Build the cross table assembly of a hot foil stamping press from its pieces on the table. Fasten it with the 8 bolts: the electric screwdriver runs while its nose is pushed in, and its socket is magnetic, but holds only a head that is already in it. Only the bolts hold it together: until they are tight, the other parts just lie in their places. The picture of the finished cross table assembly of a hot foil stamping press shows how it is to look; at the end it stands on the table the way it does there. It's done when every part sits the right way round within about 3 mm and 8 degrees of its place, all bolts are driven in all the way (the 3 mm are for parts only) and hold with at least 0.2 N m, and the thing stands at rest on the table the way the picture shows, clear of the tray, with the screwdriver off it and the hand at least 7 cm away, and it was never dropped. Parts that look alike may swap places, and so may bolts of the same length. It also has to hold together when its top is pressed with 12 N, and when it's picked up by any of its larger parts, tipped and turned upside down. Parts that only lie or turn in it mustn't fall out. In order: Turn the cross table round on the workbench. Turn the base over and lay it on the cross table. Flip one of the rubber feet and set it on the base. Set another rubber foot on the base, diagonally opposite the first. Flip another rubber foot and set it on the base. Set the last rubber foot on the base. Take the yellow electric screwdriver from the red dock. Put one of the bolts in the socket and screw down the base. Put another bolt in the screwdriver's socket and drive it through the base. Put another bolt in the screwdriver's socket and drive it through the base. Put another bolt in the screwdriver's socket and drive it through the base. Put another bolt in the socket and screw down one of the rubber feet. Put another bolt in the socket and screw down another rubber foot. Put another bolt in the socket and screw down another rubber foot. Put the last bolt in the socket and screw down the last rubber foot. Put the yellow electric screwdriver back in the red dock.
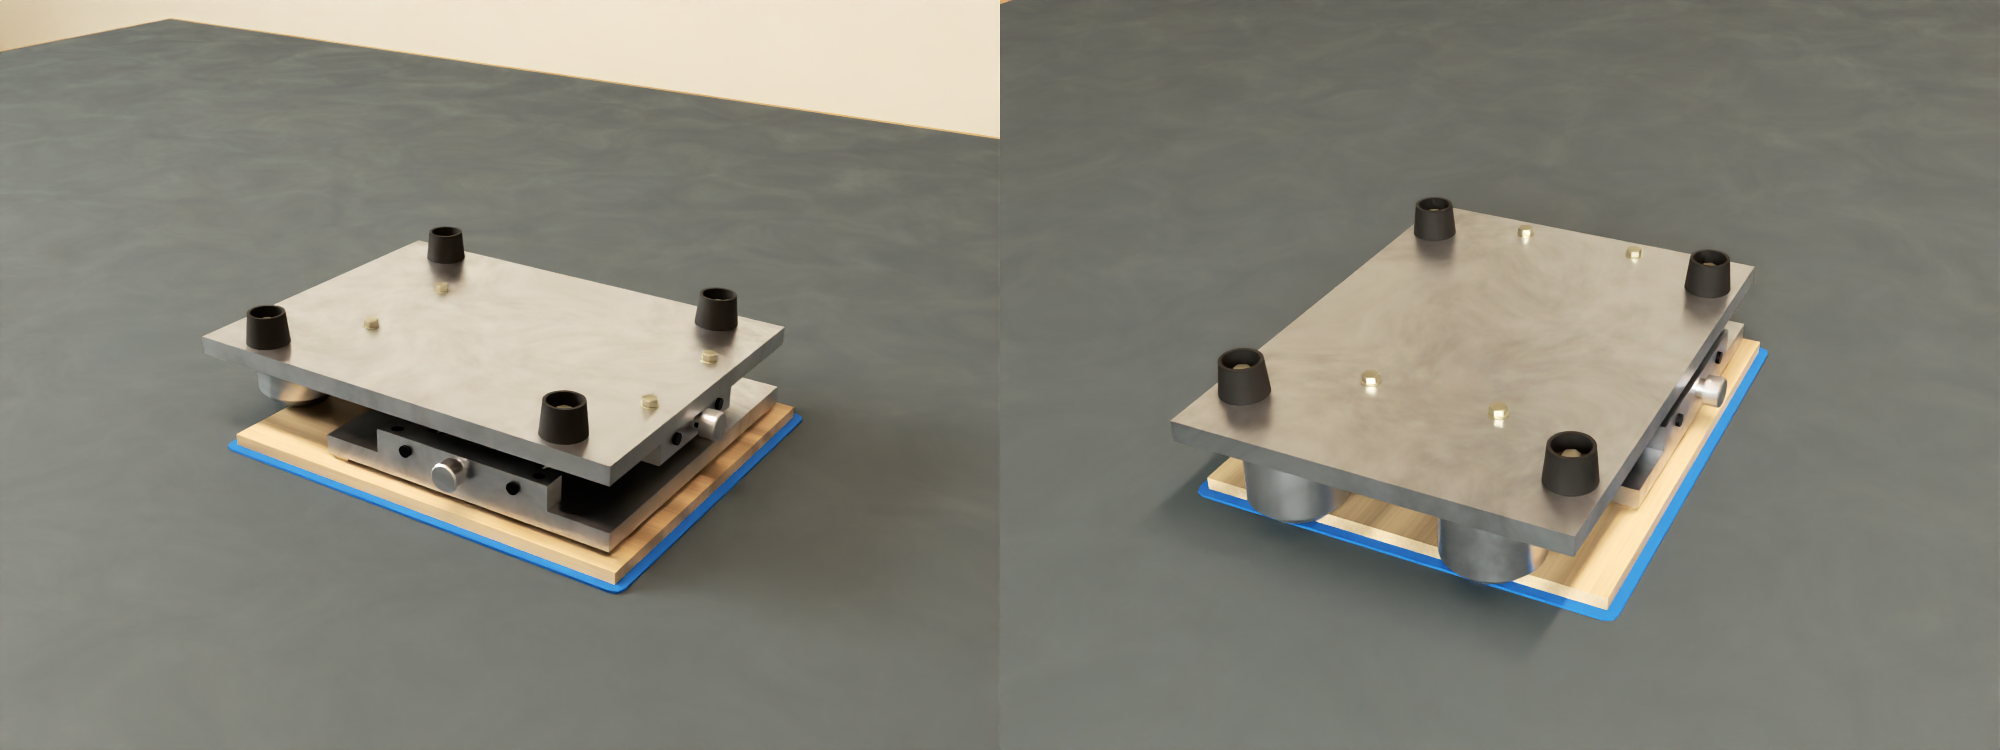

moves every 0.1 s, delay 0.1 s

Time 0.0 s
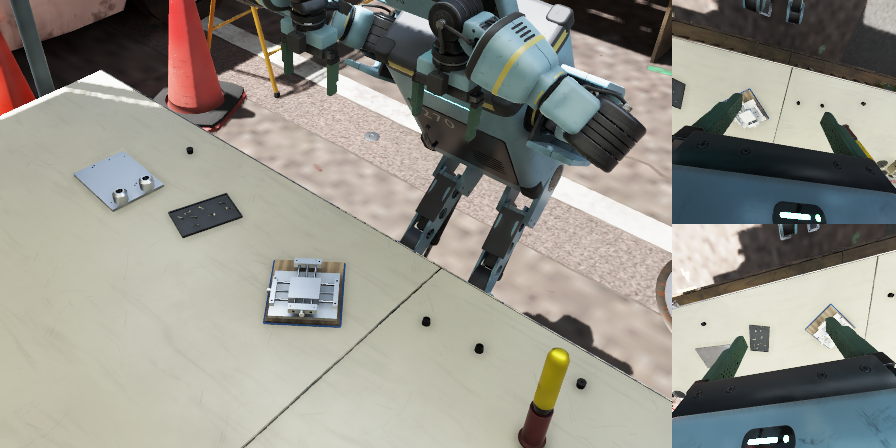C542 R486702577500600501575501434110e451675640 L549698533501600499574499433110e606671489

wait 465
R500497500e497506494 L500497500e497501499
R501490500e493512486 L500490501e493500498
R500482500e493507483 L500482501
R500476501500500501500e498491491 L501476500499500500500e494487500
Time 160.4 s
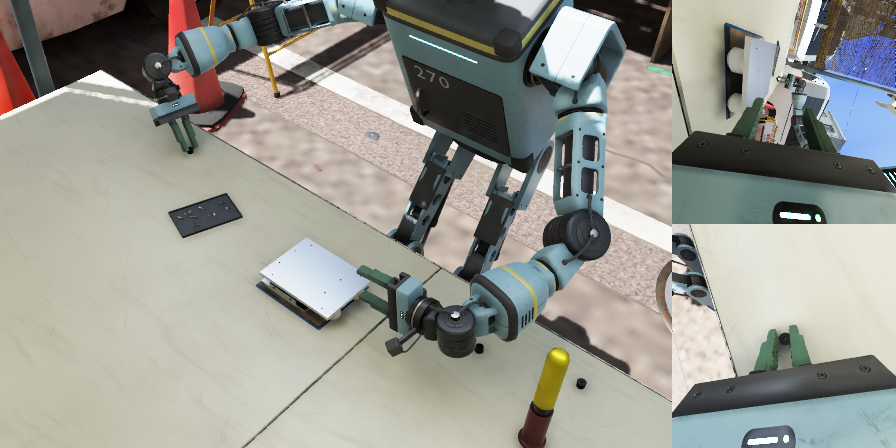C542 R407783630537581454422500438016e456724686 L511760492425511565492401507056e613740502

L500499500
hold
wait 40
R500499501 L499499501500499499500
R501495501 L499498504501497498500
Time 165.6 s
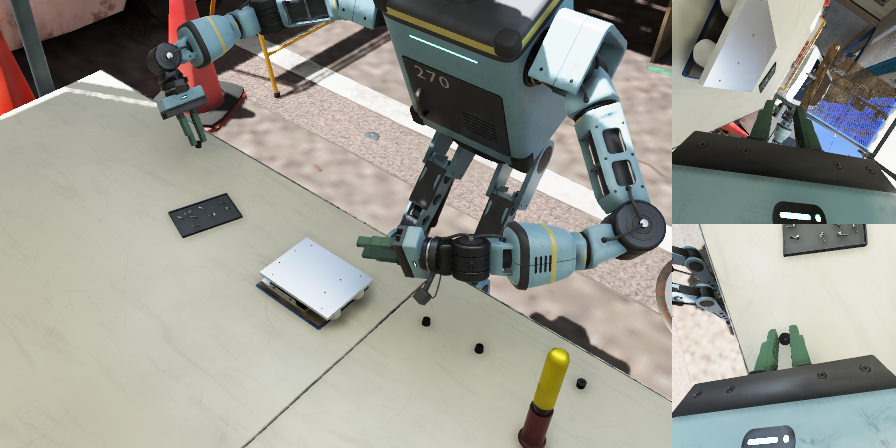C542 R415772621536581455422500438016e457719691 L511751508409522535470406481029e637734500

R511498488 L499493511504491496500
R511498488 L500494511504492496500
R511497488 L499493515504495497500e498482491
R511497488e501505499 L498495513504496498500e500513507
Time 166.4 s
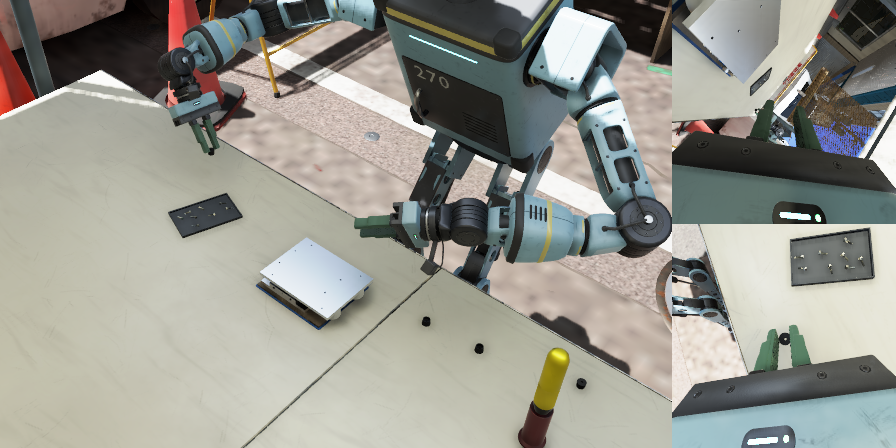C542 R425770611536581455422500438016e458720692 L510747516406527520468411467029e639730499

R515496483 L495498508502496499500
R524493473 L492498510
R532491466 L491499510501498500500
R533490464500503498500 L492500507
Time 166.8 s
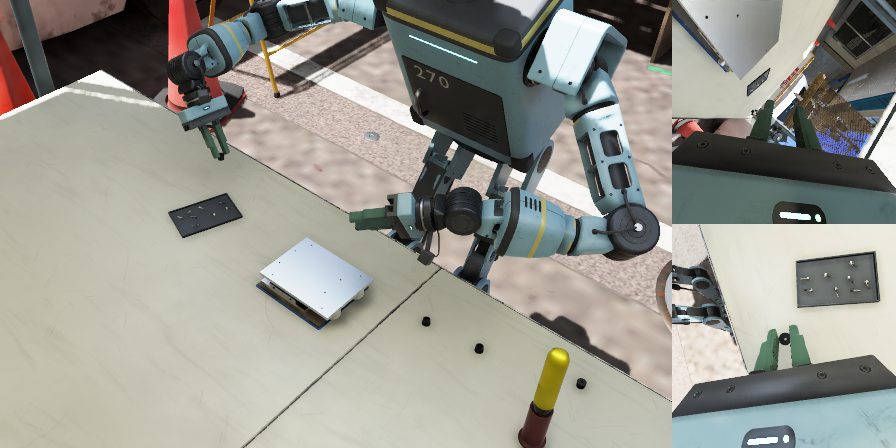C542 R433768602536581455422500438016e457722690 L507746520405528517468413463029e636737503

R533491465500508495500 L495501505
R533491464500514491500
R534490463501521486500
R535489462502527480500
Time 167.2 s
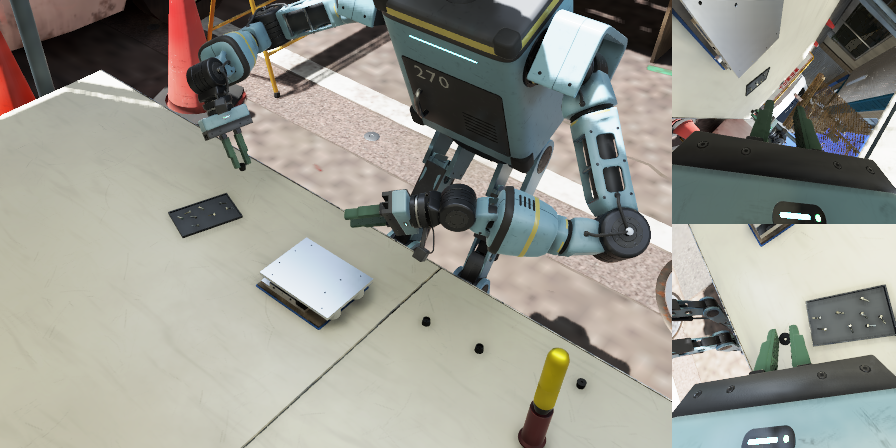C542 R448764586537578450414509451016e457726686 L505746522405528516468413463029e633741505

R533489463502530477500
R532489462502531475500
R533489462502531473500e510524484
R532487462501530472500
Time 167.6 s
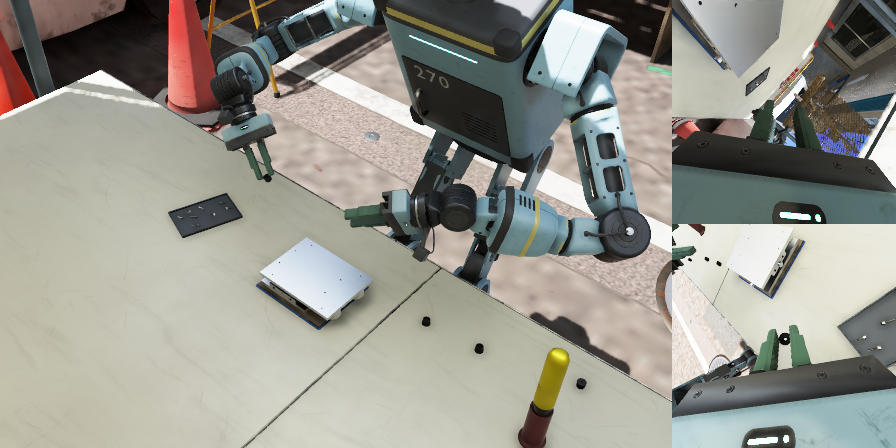C542 R462759570537568436409542492016e459734680 L505746522405527516468413463029e634741505

R532487462501528471500
R532487462502527469500
R533487462502526467500
R533488462501524467500
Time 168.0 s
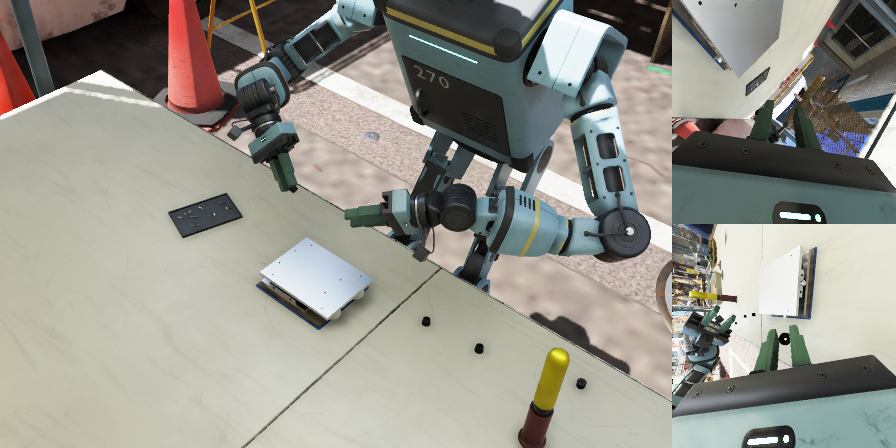C542 R476753554535554423440576526016e465745671 L505746522405528516468413463029e634741505

R532490462501523466500
R531488461500521465500
R530488463500519466500
R526491467500516469500
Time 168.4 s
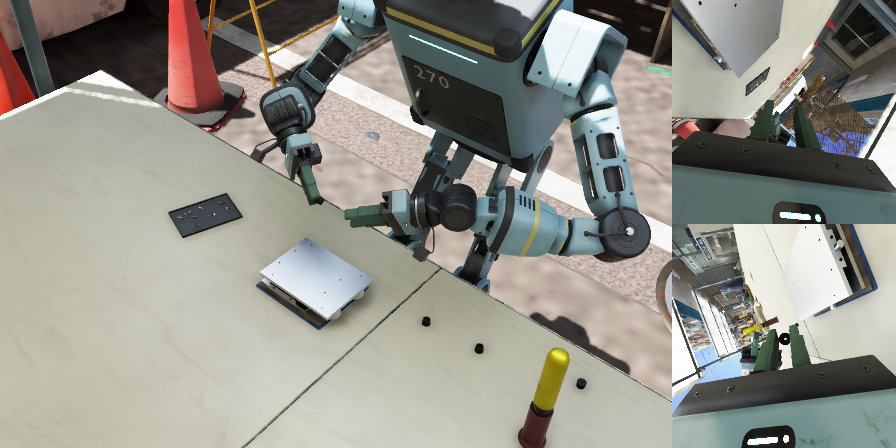C542 R491748535531537412502592539016e482761653 L505746522405528516468413463029e634741505

R521494474500513475500
R515497482500508482500
R509498490500504490500
R503499496500502496500
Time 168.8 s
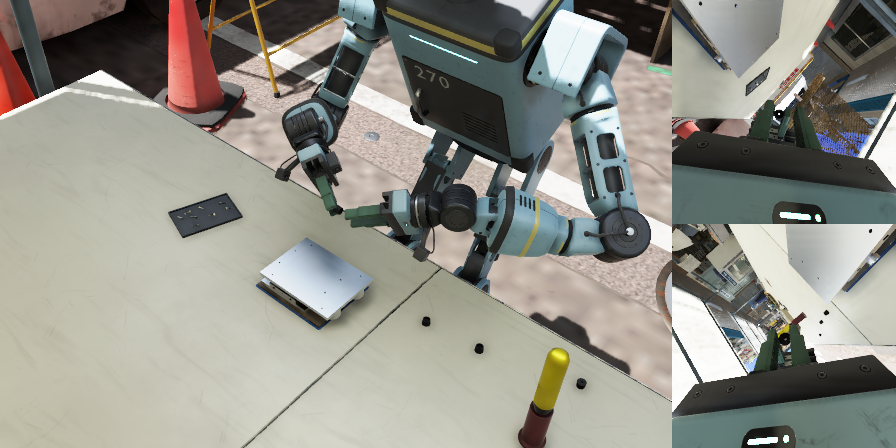C542 R498746527528529408533587537016e494766645 L505746522405527516468413463029e634741505

hold
hold
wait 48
L498500501
L496500503
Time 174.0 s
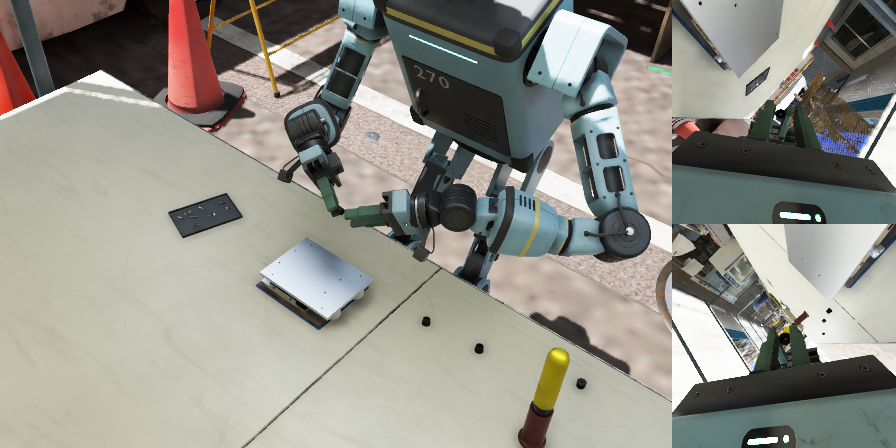C542 R498746527528528408534587537016e495767644 L505746522405527516468413463029e634741505

L493501505500500499500
L492501506
L493500505
L496500504
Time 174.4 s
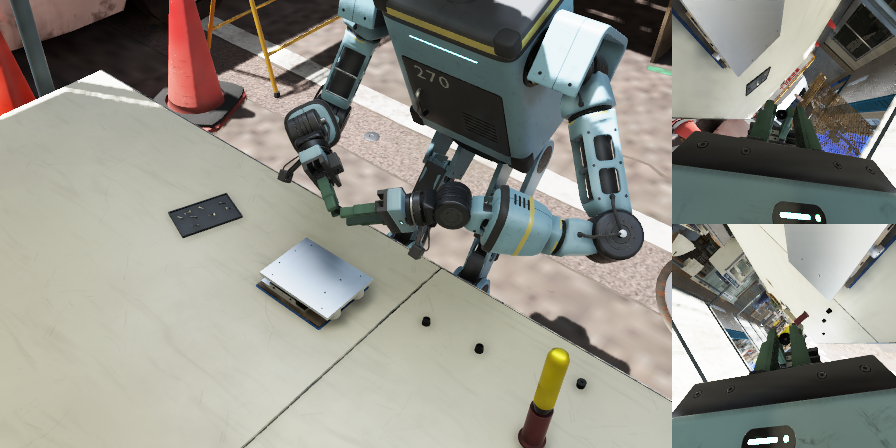C542 R498746527528528408534587537016e495767644 L503746523405528516468413463029e630743506

L498500502
hold
hold
L500500500500500500483
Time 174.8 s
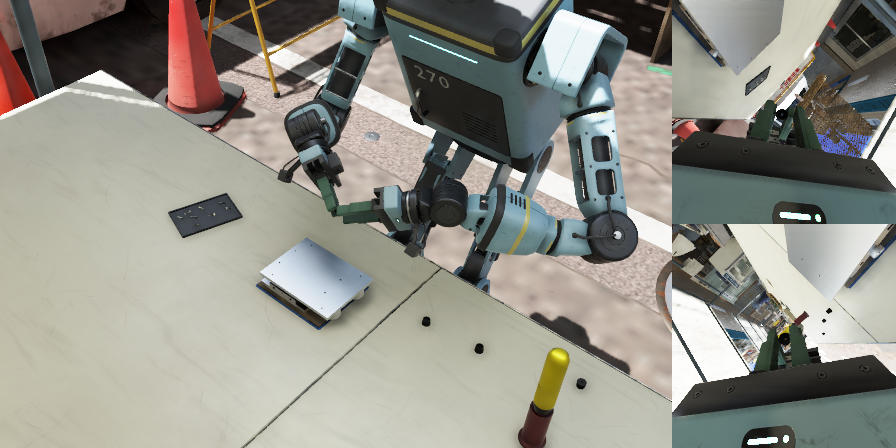C542 R498746527528528408534587537016e495767644 L502746524405528516468413463029e629744506

hold
hold
hold
hold
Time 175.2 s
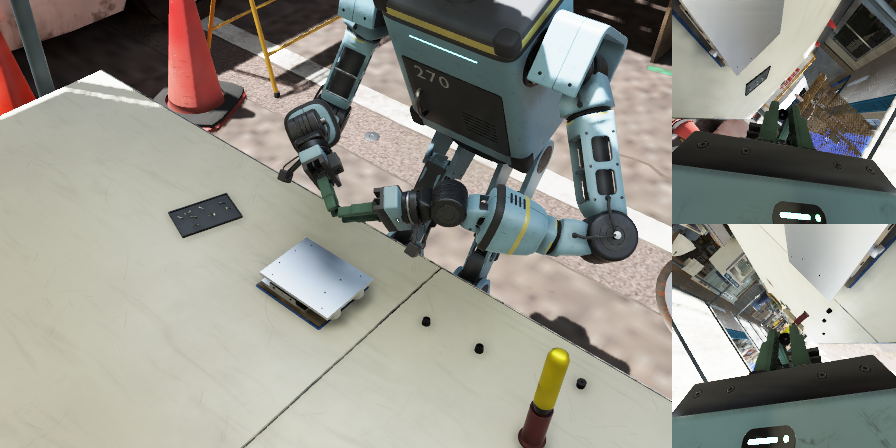C542 R498746527528528408534587537016e495767644 L502746525405528516468413463015e629744506

L500500500500500500495
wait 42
R500500500500500500514
R500500500500500500512
hold
hold
hold
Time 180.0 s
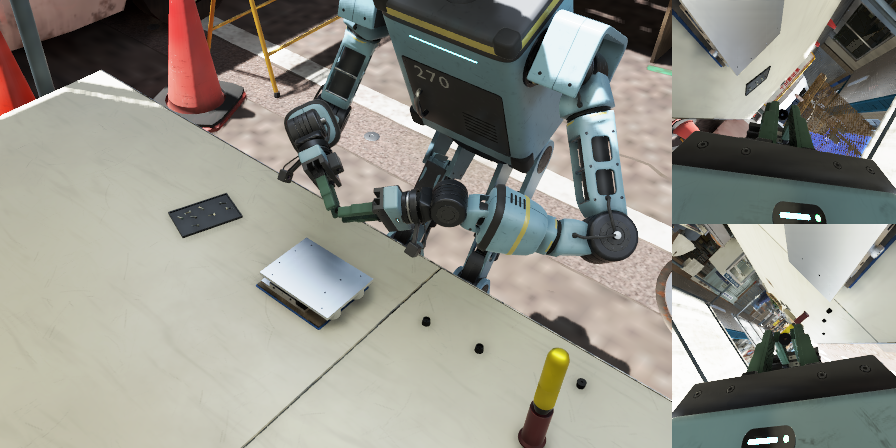C542 R498746527528528408534587537028e495767644 L502746525405528516468413463015e629744506

R499500502 L500501499499500500500
R498500503 L501501498497501500500
R493500506 L500503499492502499500
R488501510 L498505500485503497500
R482501516 L493508503476506495500
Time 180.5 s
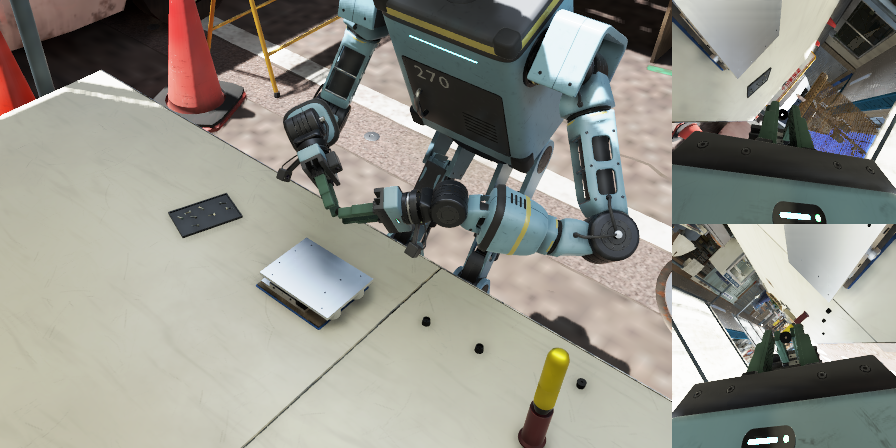C542 R496746529528528408534587537028e493766647 L502747524406531515466411471015e628743505

R478499520 L489511505468509493500e477488488
R476499522500499500500 L486513506464512491500
R476499522 L486513507463514490500
R482499517 L486513508464516490500
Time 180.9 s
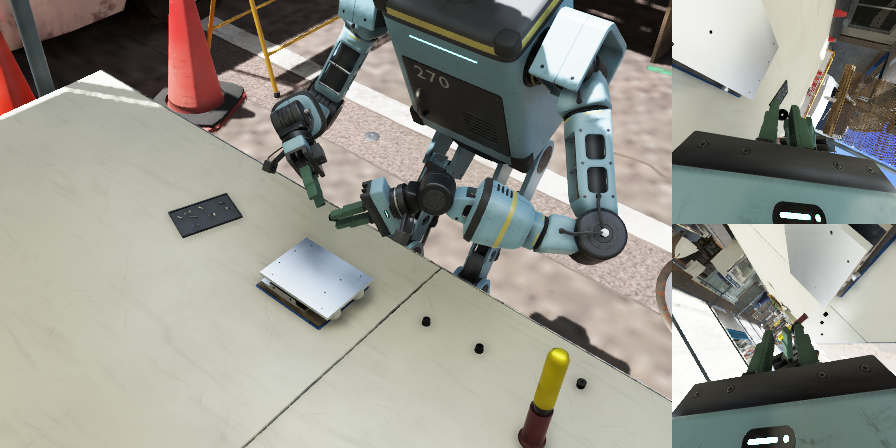C542 R487746537528528408533587537028e487764656 L497752526413548510455413520015e616737500

R489500511 L487514508464518489500e463478490
R494501505 L488513508466519488500
R497501502 L488513508467520487500
L488513508469522487500e460473497
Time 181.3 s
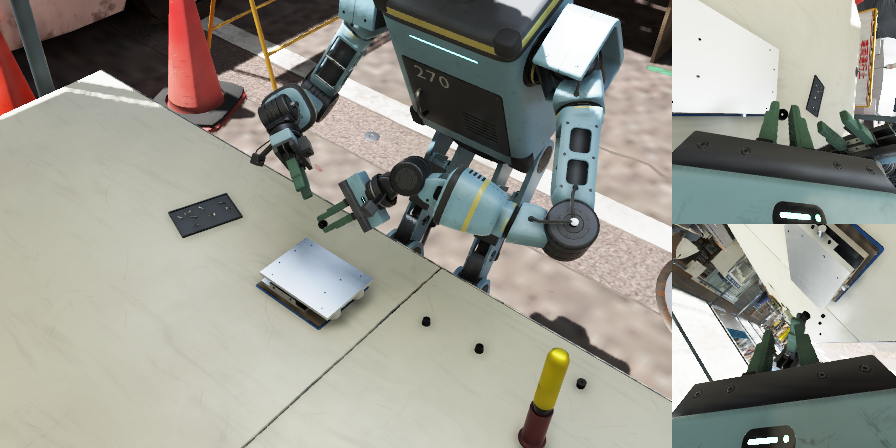C542 R482746541529528408533587537028e486763659 L491757529423563503454440566015e604730497

L487512508470523486500
L489513507474522487500
L491514506480518489500
L494515504487513492500
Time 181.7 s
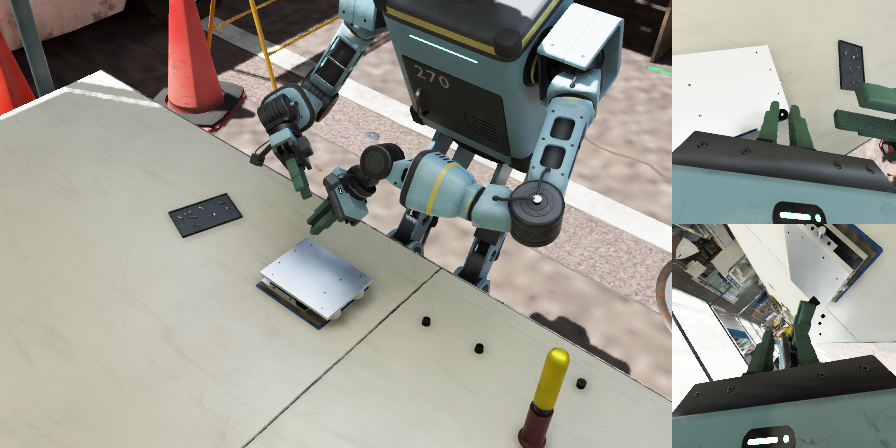C542 R482746541529528408533587537028e486763659 L486763532437577496474484595015e588719497

L496515503493507495500
L499513502497503498500
L500509502
L500505501
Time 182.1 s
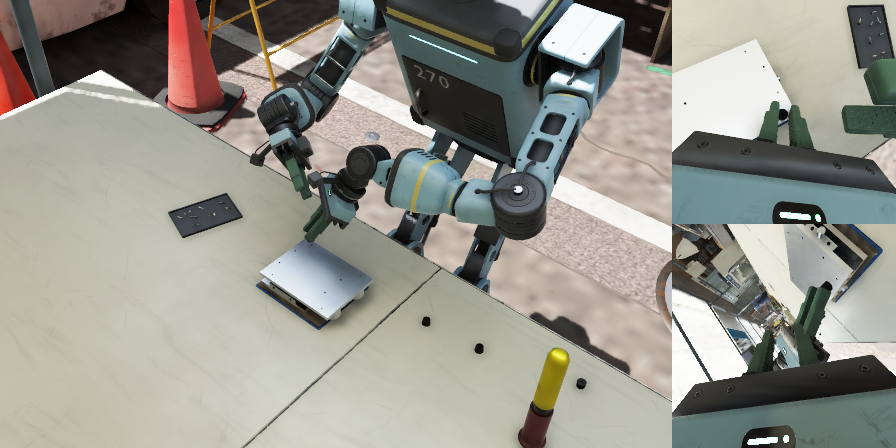C542 R482746541529528408533587537028e486763659 L484769534443582493486499599015e582718499

hold
hold
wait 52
L500501500
L500503500
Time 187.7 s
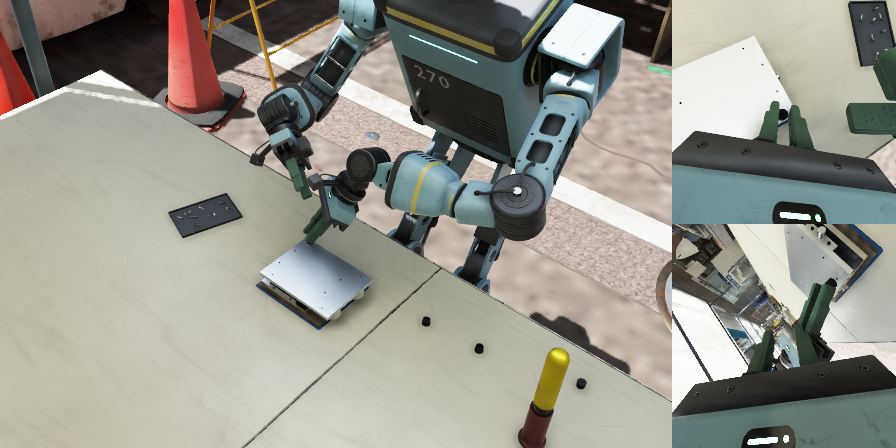C542 R482746541529528408533587537028e486763659 L484770534443582493486499599015e582719499

L500504500
L500504499
L501504499e500499499
L501504500
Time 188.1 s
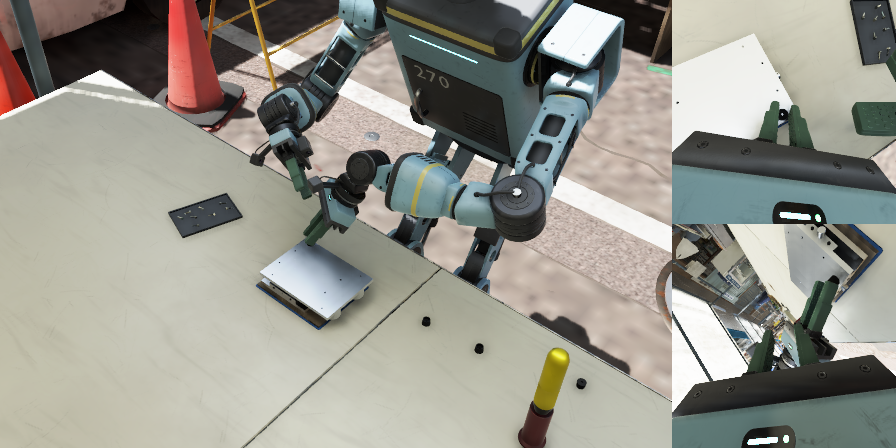C542 R482746541529528408533587537028e486763659 L484772534443582493486499599015e582719500

hold
L500501501
hold
hold
R500500500
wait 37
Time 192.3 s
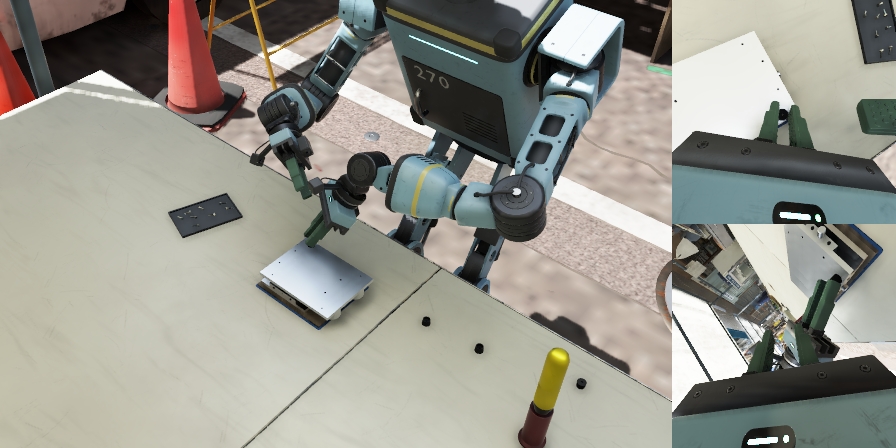C542 R482746541529528408533587537028e486763659 L484772534443582493486499599015e582719499

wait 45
L500501500500500500515
L500501500500500500512
hold
hold
R499500501500499501506 L499498500
